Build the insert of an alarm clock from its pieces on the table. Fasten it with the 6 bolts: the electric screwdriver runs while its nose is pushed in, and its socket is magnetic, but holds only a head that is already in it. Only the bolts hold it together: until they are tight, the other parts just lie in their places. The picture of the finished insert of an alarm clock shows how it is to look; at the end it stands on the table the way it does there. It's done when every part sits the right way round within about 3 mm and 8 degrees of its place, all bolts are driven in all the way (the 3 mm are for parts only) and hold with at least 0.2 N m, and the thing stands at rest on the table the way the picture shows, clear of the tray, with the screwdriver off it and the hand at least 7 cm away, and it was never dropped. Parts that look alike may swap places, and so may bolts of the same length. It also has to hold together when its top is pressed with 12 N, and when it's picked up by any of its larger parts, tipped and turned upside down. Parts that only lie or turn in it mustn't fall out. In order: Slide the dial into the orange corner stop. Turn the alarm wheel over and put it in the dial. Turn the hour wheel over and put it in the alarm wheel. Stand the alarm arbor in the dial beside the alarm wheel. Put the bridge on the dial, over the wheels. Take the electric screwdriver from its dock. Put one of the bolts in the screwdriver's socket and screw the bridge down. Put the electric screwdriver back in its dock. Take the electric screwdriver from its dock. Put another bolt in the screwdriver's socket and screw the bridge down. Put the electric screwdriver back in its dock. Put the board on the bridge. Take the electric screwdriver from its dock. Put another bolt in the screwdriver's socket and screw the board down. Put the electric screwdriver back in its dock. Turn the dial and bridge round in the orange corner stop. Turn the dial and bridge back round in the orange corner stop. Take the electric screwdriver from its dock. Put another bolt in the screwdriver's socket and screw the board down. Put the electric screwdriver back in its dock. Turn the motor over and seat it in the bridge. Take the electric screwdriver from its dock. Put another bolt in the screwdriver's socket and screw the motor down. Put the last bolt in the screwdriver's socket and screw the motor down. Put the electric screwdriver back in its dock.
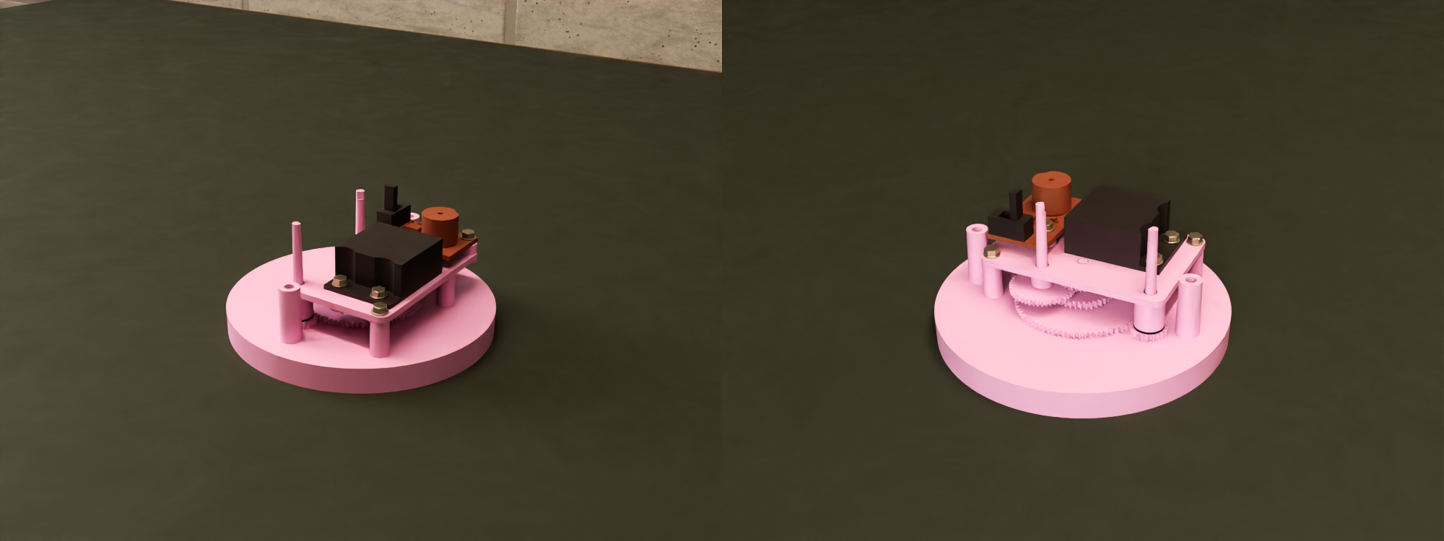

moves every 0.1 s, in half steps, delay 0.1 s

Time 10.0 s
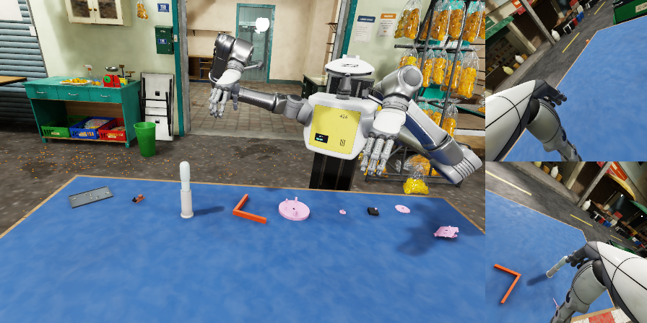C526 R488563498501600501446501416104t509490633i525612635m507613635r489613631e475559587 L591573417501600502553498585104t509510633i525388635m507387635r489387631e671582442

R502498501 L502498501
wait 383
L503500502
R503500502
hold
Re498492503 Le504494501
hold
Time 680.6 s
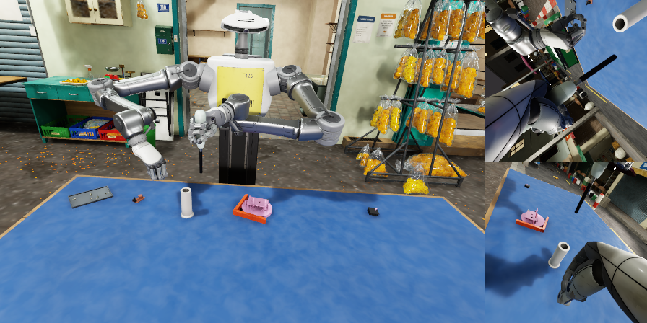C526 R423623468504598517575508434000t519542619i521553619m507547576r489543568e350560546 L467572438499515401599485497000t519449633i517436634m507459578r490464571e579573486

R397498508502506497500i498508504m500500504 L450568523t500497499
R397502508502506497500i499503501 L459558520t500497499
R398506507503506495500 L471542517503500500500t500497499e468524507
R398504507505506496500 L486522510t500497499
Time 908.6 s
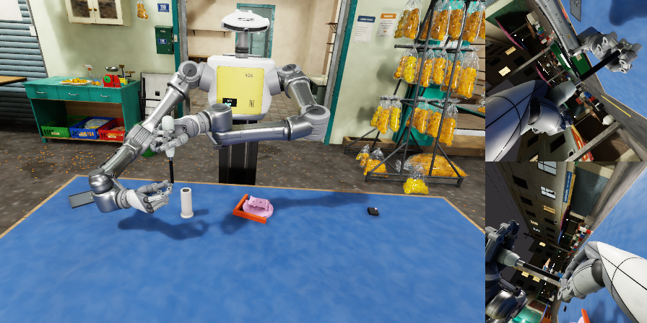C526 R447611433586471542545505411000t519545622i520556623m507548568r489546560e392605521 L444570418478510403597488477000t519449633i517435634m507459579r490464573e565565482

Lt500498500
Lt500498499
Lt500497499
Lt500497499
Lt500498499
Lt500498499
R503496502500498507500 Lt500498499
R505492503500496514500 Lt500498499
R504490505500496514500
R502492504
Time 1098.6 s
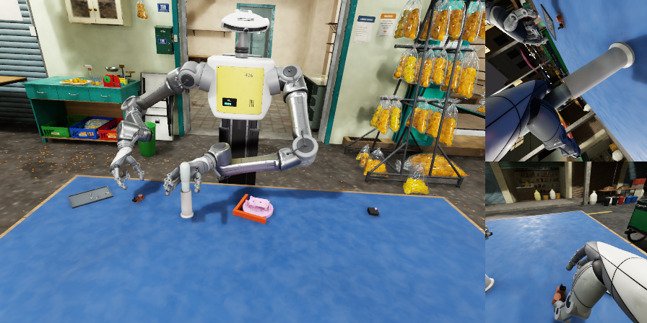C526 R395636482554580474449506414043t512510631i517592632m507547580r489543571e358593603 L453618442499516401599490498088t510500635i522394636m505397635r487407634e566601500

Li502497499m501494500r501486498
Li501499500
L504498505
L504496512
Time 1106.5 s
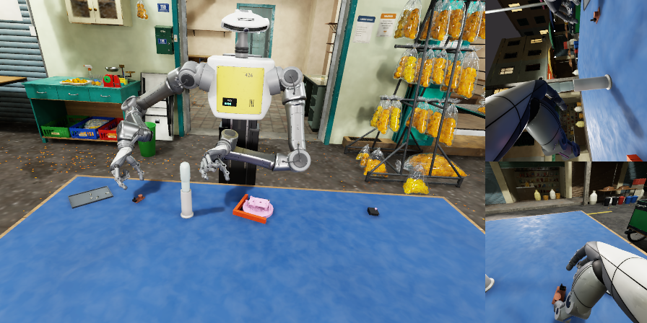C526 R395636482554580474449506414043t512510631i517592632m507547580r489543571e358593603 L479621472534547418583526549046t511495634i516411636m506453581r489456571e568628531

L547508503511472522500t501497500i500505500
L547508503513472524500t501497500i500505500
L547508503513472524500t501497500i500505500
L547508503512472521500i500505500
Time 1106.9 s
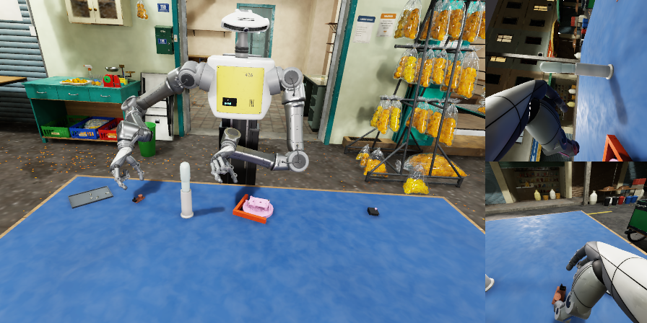C526 R395636482554580474449506414043t512510631i517592632m507547580r489543571e358593603 L489624473540561431565534568040t512491634i516417636m506453581r489456571e568632539

L548510502512472521500t501497500i500505500e495514528
L548510502511472522500t501497500i500505500
L547508503511472522500t501496500i500505500
L545508505514472522500t501496500i500505500
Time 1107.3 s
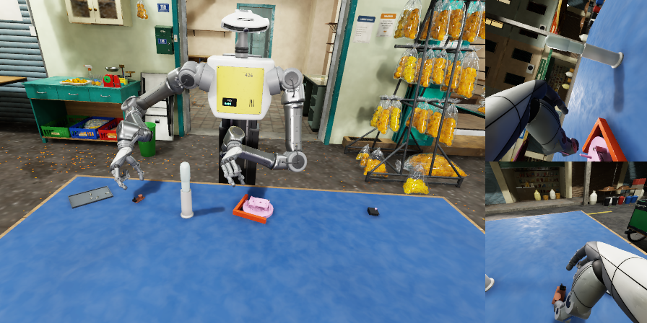C526 R395636482554580474449506414043t512510631i517592632m507547580r489543571e358593602 L500627473541574446544536582034t512488634i517423636m506453581r489456571e567635546

L544510507514472522500t501496500i500505500
L545512505511472522500t501495500i500506500
L548512504511472522500t501495500i500506500e493506524
L548510504514472522500t501495500i500506500
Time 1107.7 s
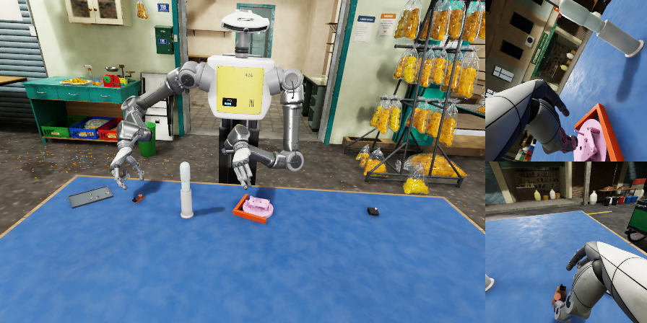C526 R395636482554580474449506414043t512510631i517592632m507547580r489543571e358593602 L510630475536585462519533592026t513483634i517429636m506453581r489456571e565637554

L549508503514472522500t501495500i500506500
L548508504511472522500t501495500i500506500
L548510504511472522500t501495500i501506500
L548512504512472521500t501495500i501506500
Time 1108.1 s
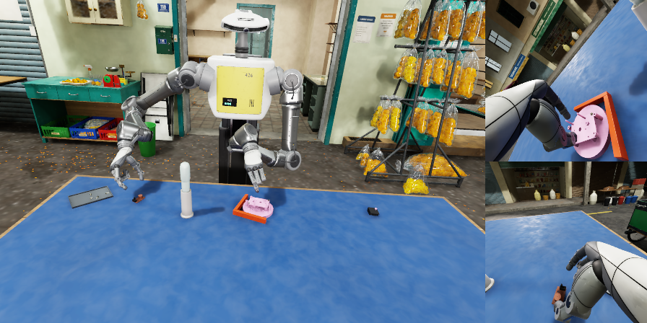C526 R395636482554580474449506414043t512510631i517592632m507547580r489543571e358593602 L520633476527594478494525597016t514477634i517436636m506453581r489456571e563639559

L550512501512474521500t501495500i501506499e490502510
L552512499512474521500t501495500i500506499
L550512501514472522500t501495500
L549514503512472521500t501495500
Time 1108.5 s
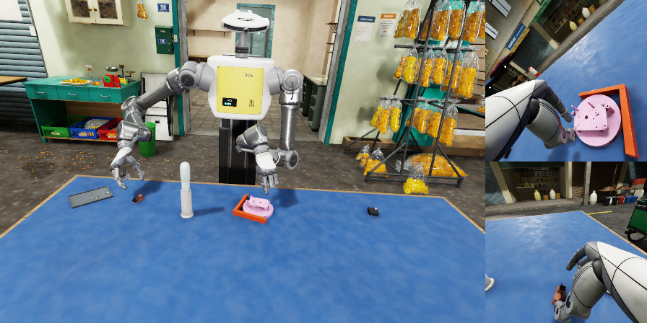C526 R395636482554580474449506414043t512510631i517592632m507547580r489543571e358593602 L531636476513599491471512595007t515471634i518443635m506453581r489456571e560640563

L542520503509478519500t501495500
L533528501505484513500t501495500
L520534499504490508500t501495500
L510536500t501496500e510500514
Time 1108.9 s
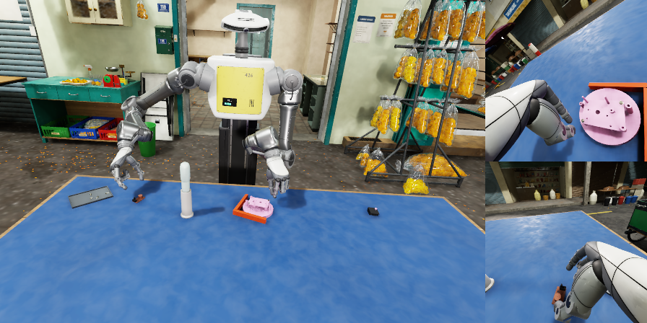C526 R395636482554580474449506414043t512510631i517592632m507547580r489543571e358593602 L539641477500600500455500589000t516465634i518445635m506453581r489456571e558640566

L503528500t501496500
L502516501t501496500
L502506501t501496500
Lt501496500
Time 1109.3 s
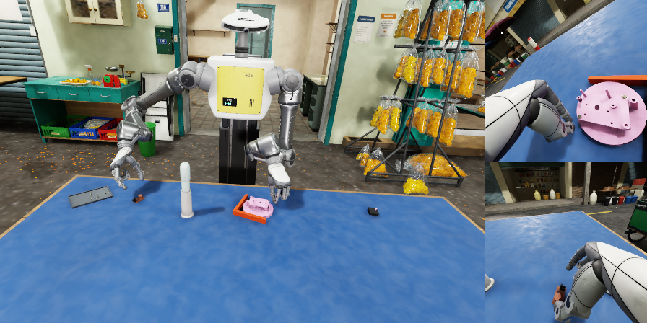C526 R395636482554580474449506414043t512510631i517592632m507547580r489543571e358593602 L540648477499600501453498588000t517460634i518445635m506453581r489456571e559640569

L502500501t501496500
Lt501495500
Lt500497499i500503499m500500499
L500498503500498500500t501492497i502509497m500500497r500500497
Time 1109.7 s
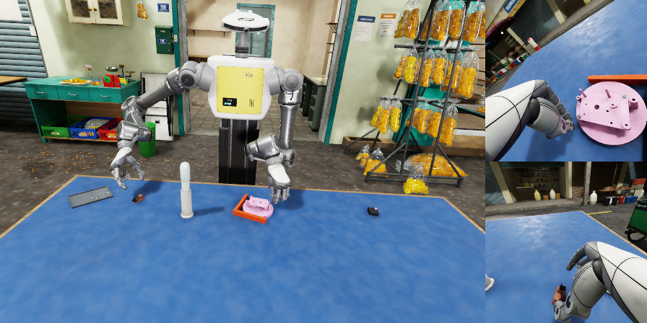C526 R395636482554580474449506414043t512510631i517592632m507547580r489543571e358593602 L540648477499600501454498589000t517457635i518444636m506453581r489456571e559640569

L500502503t502485494i503516494m500500496
L500506503t502479491i504522490r500500497
L499510504t502479491m500500497r500500497
L495510504t502479491m501500497r500500497
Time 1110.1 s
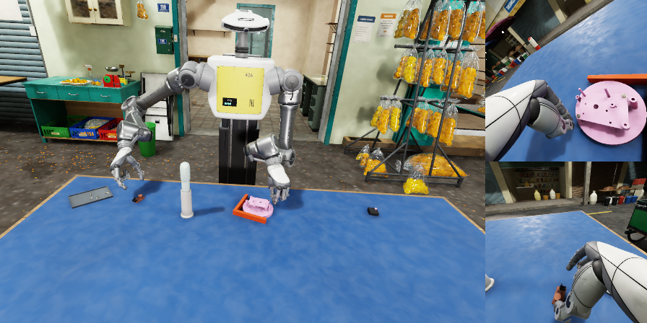C526 R395636482554580474449506414043t512510631i517592632m507547580r489543571e358593602 L540649477499600501453498588000t517456634i519446635m506453577r489456568e559640570

L492506501t502480492m501500497r500500497
L491502499t502480492m500500497r500499497
L492500497t502480492m500500497r500499497
L494500498t502480492m500500497r500499497
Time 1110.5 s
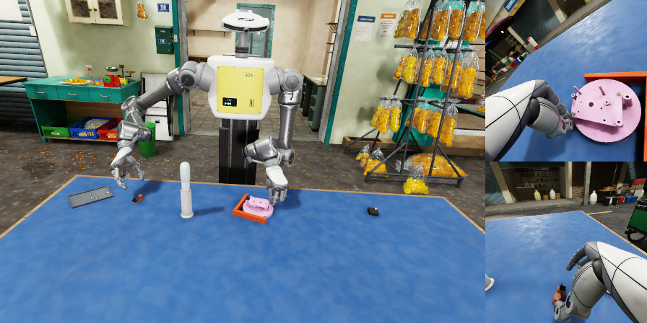C526 R395636482554580474449506414043t512510631i517592632m507547580r489543571e358593602 L538651477499600501453498588000t517456634i519446635m507453573r489456565e558640570

L494500501t502481492m500500497r500499497
L496500502t502481492m500500497
Lt502481492m500499498r500499499
L499498502t502481492m500499498r500499499
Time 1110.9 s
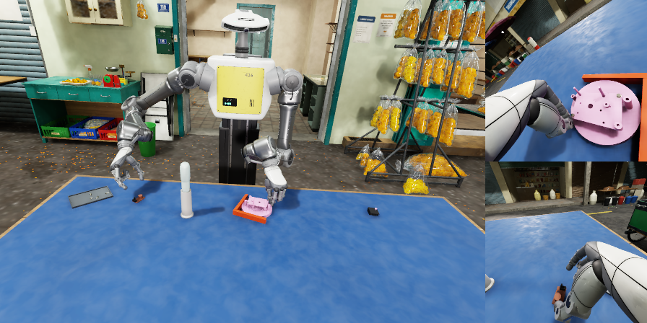C526 R395636482554580474449506414043t512510631i517592632m507547580r489543571e358593602 L537651477499600501453498588000t518454633i519447635m507453569r489455561e557640570

L502494501t502481492m500499499
L505490503t502481492
L507480505t502481492
L509468504t502481492
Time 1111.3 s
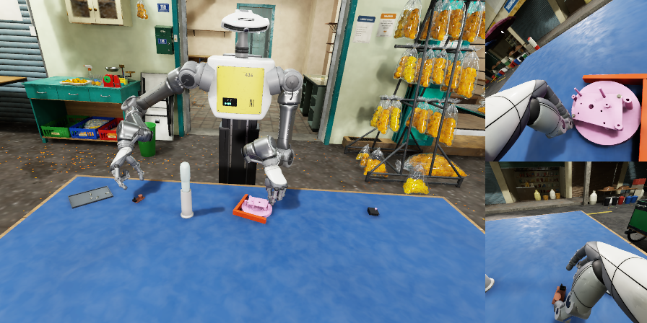C526 R395636482554580474449506414043t512510631i517592632m507547580r489543571e358593602 L537650477499600501453498588000t518454633i519447635m507452568r489454560e557640570

L508462503t502481492
L505462503t502481492e497498476
L503472502t502481492
L502484501t502481492
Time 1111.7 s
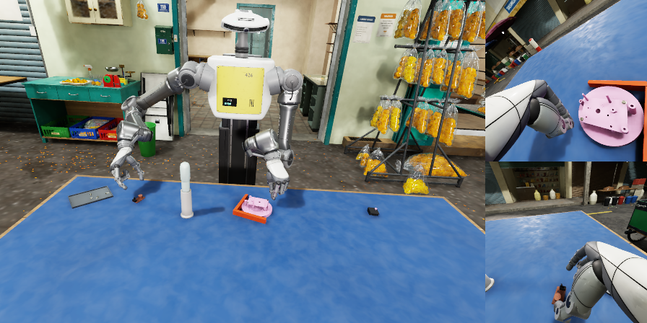C526 R395636482554580474449506414043t512510631i517592632m507547580r489543571e358593602 L538642477499600501453498588000t518454633i519447635m507452568r489454560e557640567

L502492501t502481492
Lt502481492
Lt502481492
Lt502481492
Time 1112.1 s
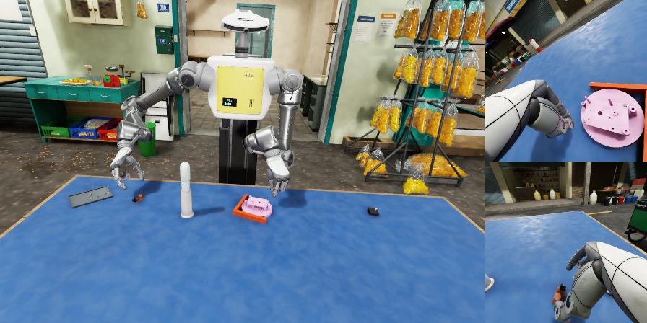C526 R395636482554580474449506414043t512510631i517592632m507547580r489543571e358593602 L538640477499600501453498588000t518454633i519447635m507452568r489454560e556640565

Lt502481492
Lt502481492
Lt502481492
Lt502481492
Lt502481492
Lt502481492
Lt502481492
Lt502481492
Lt502481492
Lt502481492
Lt502481492
Lt502481492
Lt502481492
Lt502481492
Lt502481492
Lt502481492
Lt502481492
Lt502481492
Lt502481492
Lt502481492
Lt502481492
Lt502481492
Lt502481492
Lt502481492
Lt502481492
Lt502481492
Lt502481492
Lt502481492
Lt502481492
Lt502481492
Lt502481492
Lt502481492
Lt502481492
Lt502481492
Lt502481492
Lt502481492
Lt502481492
Lt502481492
Lt502481492
Lt502481492
Lt502481492
Lt502481492
Lt502481492
Lt502481492
Lt502481492
Lt502481492
Lt502481492
Lt502481492
Lt502481492
Lt502481492
Lt502481492
Lt502481492
Lt502481492
Lt502481492
Lt502481492
Lt502481492
Lt502481492
Lt502481492
Lt502481492
Lt502481492
Lt502481492
Lt502481492
Lt502481492
Lt502481492
Lt502481492
Lt502481492
Lt502481492
Lt502481492
Lt502481492
Lt502481492
Lt502481492
Lt502481492
Lt502481492
Lt502481492
Lt502481492
Lt502481492
Lt502481492
Lt502481492
Lt502481492
Lt502481492
Lt502481492
Lt502481492
Lt502481492
Lt502481492
Lt502481492
Lt502481492
Lt502481492
Rt500498501i500503502 Lt502481492
Rt498492502i499507503 Lt502481492
Rt498487503i500512503 Lt502481492
Rt497485501i500517500 Lt502481492
Rt498489500 Lt502481492
Rt499493499 Lt502481492
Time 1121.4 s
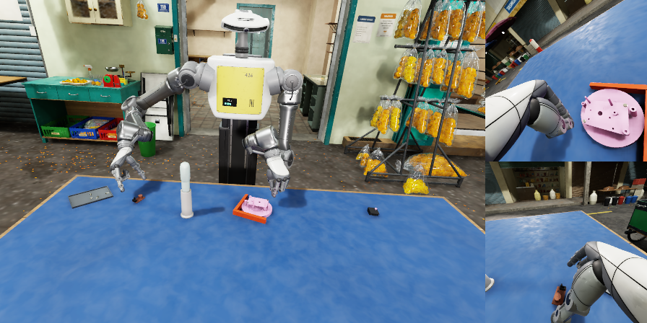C526 R395636482554580474449506414067t509495634i516609635m507547580r489543571e358593602 L538640477499600501453498588000t518454633i519447635m507452568r489454560e556640565

Lt502481492
Lt502481492
Lt502481492
Lt502481492
Lt502481492
Lt502481492
Lt502481492
Lt502481492
R503502500t500503501i500498501 Lt502481492
R506524495501500498500t501506500i500495501 L501500498499504502500t502481492
R510540490t501509500i500491501 L501500496496512502500t502481492
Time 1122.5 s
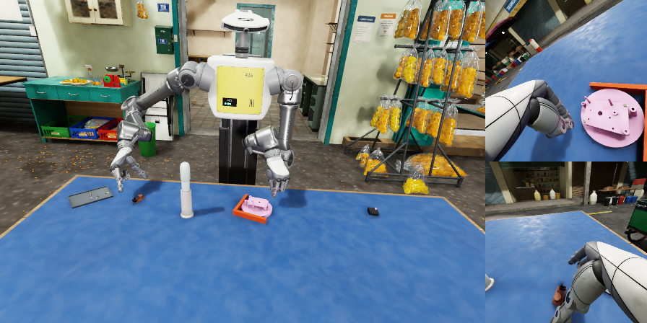C526 R395637482554580474449506414073t509490633i516612634m507547580r489543571e358594602 L538640477499600501453498588000t518454633i519447635m507452568r489454560e556640565

R509528494t502510500i500491500 L501498491493522503500t502481492
Rt502510500i500495499 L499496487489528505500t502481492e555498502
R502498504502500501500t502511500i500497498 L499496487488532506500t502481492
R502496501t502511500i500496499 L500496486488534506500t502481492
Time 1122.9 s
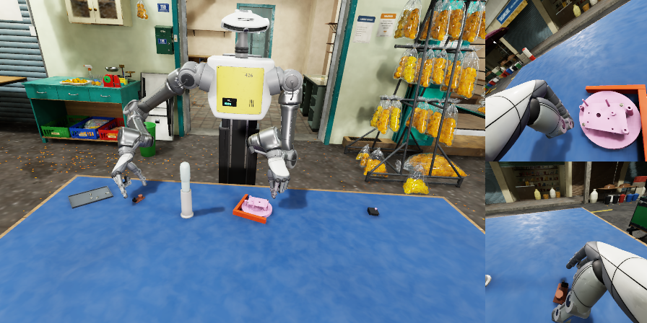C526 R397642480554580474449507414055t511502634i516599636m507547580r489543571e360598601 L538640475497600497466502594000t518454633i519447635m507452568r489454560e563640566

Rt502511500i500493499 L499498484488536506500t502481492
Rt501504500i500490500 L499498484488536506500t502481492
Rt501503500i500494500 L499496484488536506500t502481492e562488502
Rt500502500i500494500 L500494483488536506500t502481492
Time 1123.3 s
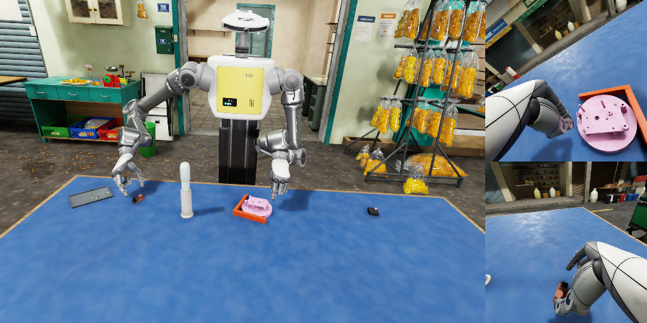C526 R396642480554580475449507414039t513515634i516592635m507547580r489543571e360597600 L537640471492599491491508599000t518454633i519447635m507452568r489454560e574639567

Rt500499500i500498500 L499494484488536506500t502481492
Rt500507500i501491500m500500498r500500499 L496496485488536506500t502481492
Rt501517498i502482498m500500496r500500497 L497496483487538508500t502481492
Rt502528494i503472494 L500494483487538508500t502481492
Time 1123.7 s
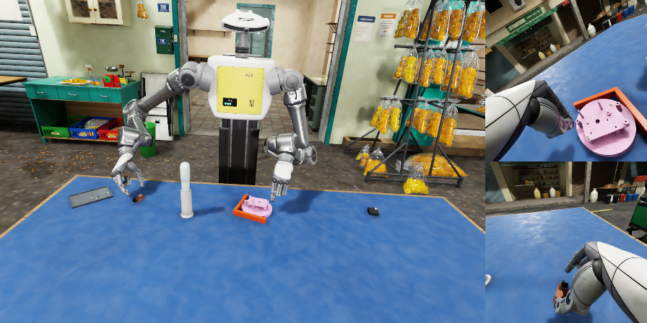C526 R397642480554580475449507414034t513516634i517585635m507547580r489543571e360597600 L535639466486598486518516597000t518454633i519447635m507452568r489454560e587635566

Rt499495500i499506500m500500502r500500501 L501494484488536506500t502481492
Rm500500502 L500494483488536506500t502481492
Rm500500502 L498496482490536508500t502481492
Rm500500501 L498496482490536508500t502481492
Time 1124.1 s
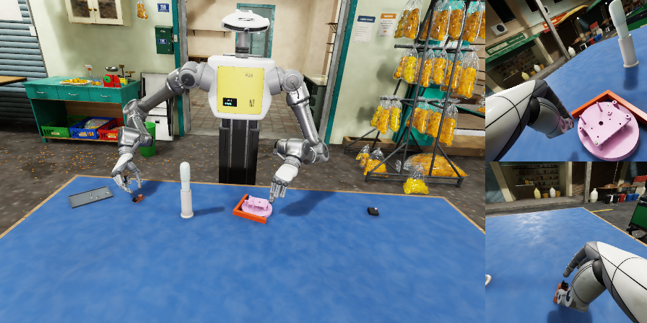C526 R397642480554580475449507414023t514524633i517579635m507547579r489543570e360597600 L534638462478596483543525587000t518454633i519447635m507452568r489454560e601629563

L500496483490536508500t502481492
L500496483487536508500t502481492
L500496483488536506500t502481492
L498494482488536506500t502481492
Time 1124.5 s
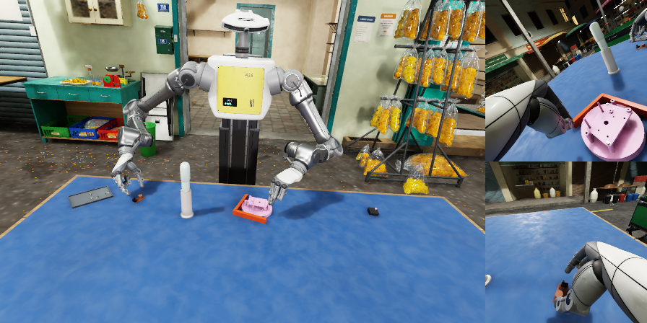C526 R397642480554580475449507414033t513517634i516585635m507547580r489543571e360597601 L532638458469593483563534570000t518454633i519447635m507452568r489454560e613620556

L498494482490536508500t502481492
L499494480490536508500t502481492e537434440
L499494480490536508500t502481492
L501494481489536505500t502481492
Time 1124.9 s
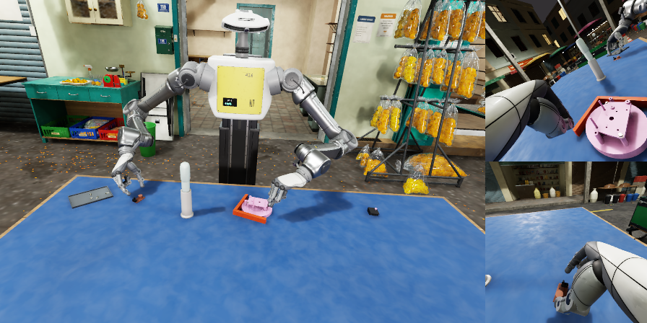C526 R397642480554580475449507414033t513517634i516585635m507547580r489543571e360597601 L531637454461591484577542548000t518454633i519447635m507452568r489454560e623606545

L500494483489534505500t502481492
L499494484492528504500t502481492
L497494490495520504500t502481492
L500496497498512503500t502481492
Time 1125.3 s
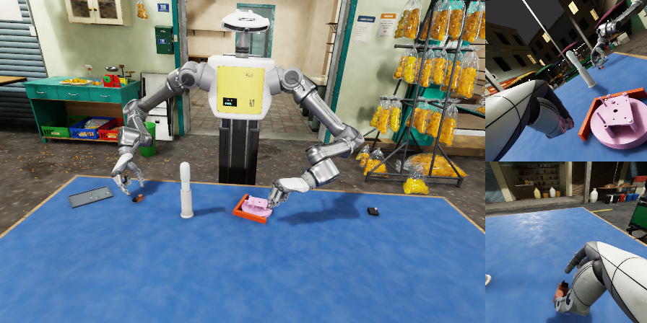C526 R397642480554580475449507414033t513517634i516585635m507547580r489543571e360597601 L530636450454588488584547525000t518454633i519447635m507452568r489454560e623600535

Lt502481492
Lt502481492
Lt502481492
Lt502481492
Lt502481492
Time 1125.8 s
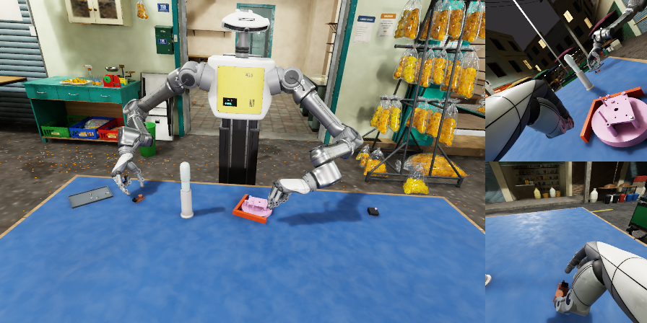C526 R397642480554580475449507414033t513517634i516585635m507547580r489543571e360597601 L530636450452587489585549520000t518454633i519447635m507452568r489454560e622601533

Lt502481492
Lt502481492
Lt502481492
Lt502481492
Lt502481492
Lt502481492
Lt502481492
Lt502481492
Lt502481492
Lt502481492
Lt502481492
Lt502481492
Lt502481492
R502504501 Lt502481492
R503510500 Lt502481492
R504518498 Lt502481492
R505526496500502500500 Lt502481492
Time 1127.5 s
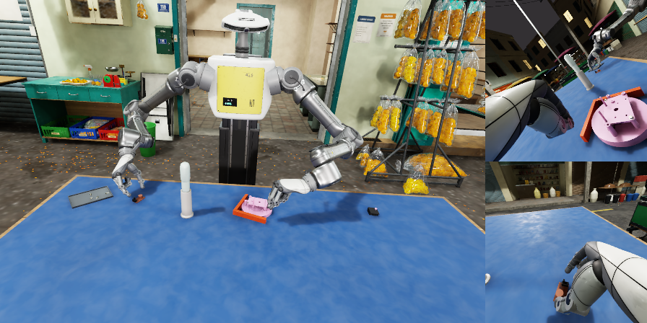C526 R397644480554580475449507414033t513517634i516585635m507547580r489543571e360598600 L530635450453587489585549520000t518454633i519447635m507452568r489454560e622601533

R505528496 Lt502481492
R506526499 Lt502481492
R507518500 Lt502481492
R506510499 Lt502481492
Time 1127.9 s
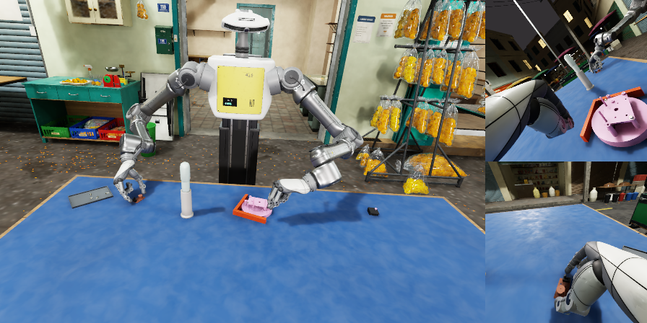C526 R398650479554580475449508415033t513517634i516585635m507547580r489543571e363603600 L530636450453587489585549520000t518454633i519447635m507452568r489454560e622601533

R503504500 Lt502481492
Lt502481492
Lt502481492
Ri500500501 L499498502t502481492
Lt502481492
Lt502481492
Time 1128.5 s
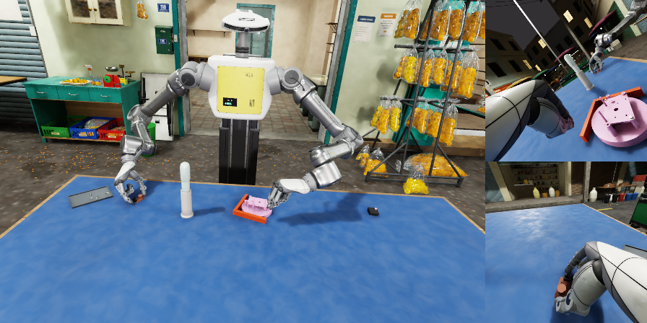C526 R398651479554580474448507415033t513517634i516584635m507547580r489543571e365604600 L530635450452587489585549520000t518454633i519447635m507452568r489454560e622601533

R502502501 Lt502481492
Lt502481492
Ri499501500 Lt502481492
R503504502 Lt502481492
Lt502481492
Lt502481492
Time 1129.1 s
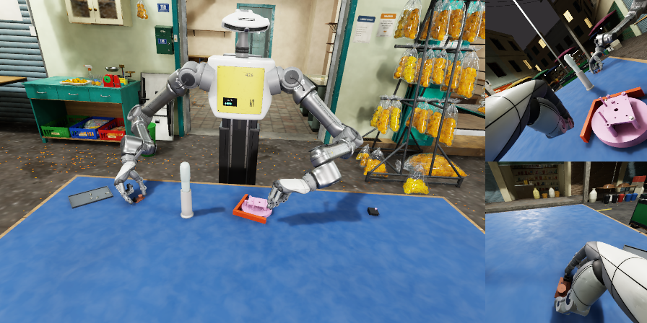C526 R398651479554580474448507415033t513516634i516584636m507547580r489543571e365604600 L530635450452587489585549520000t518454633i519447635m507452568r489454560e622601533

Lt502481492
Lt502481492
Lt502481492
Rt500501501i500498500 Lt502481492
Rt501504501i500494500 Lt502481492
Rt501508501i500491500 Lt502481492
Rt502510500i500488500 Lt502481492
R503504502t502511500i500487500 Lt502481492
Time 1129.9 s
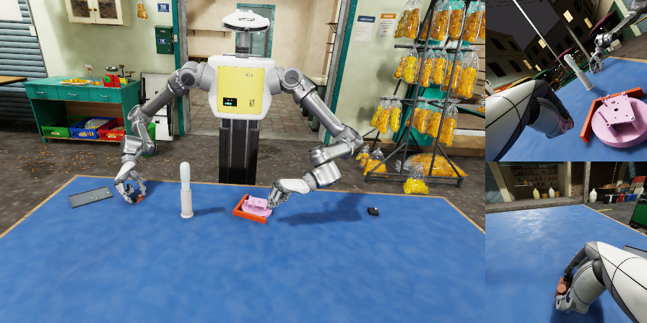C526 R398651478554580474448507415028t514520635i516582636m507547580r489543571e365604600 L530635450452587489585549520000t518454633i519447635m507452568r489454560e622601533

Rt501504499i500496499 Lt502481492
Rt500503499i500493498m500500499r500500499 Lt502481492
Rt500505498i501491497m500500496r500500497 Lt502481492
Rt500505498 Lt502481492
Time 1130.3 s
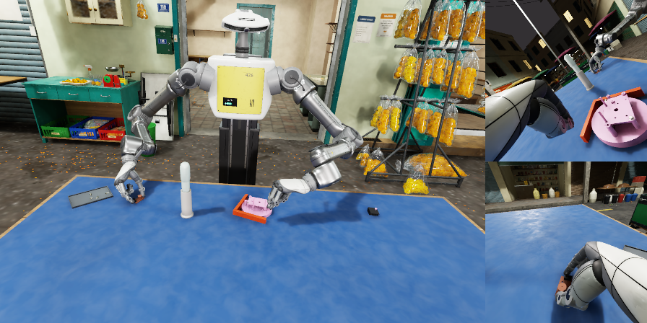C526 R398651478554580474448507415021t514525634i517578636m507547580r489543571e365604600 L530635450452587489585549520000t518454633i519447635m507452568r489454560e622601533

Rt500507499i500491499m500500497r500500497 Lt502481492
Rt500508499i500492499m500500497r500500497 Lt502481492
Rt500508499m500500497r500500497 Lt502481492
Rt500508499m500500497r500500497 Lt502481492
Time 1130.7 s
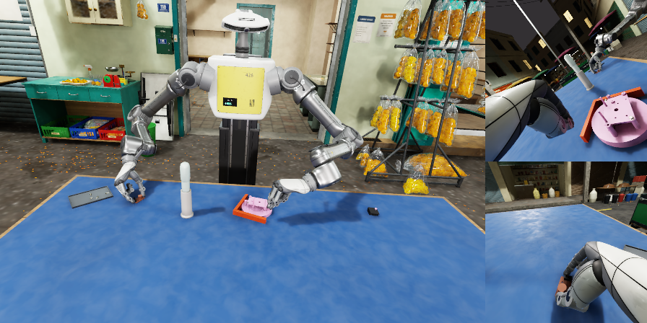C526 R399651478554580474448507415021t514525634i517576636m507547575r489543567e365604600 L530635450452587489585549520000t518454633i519447635m507452568r489454560e622601533

Rt500508499m500500497r500501497 Lt502481492
Rt500508499m500500497 Lt502481492
Rt500508498 Lt502481492
Rt500507498m500501498r500501499 Lt502481492
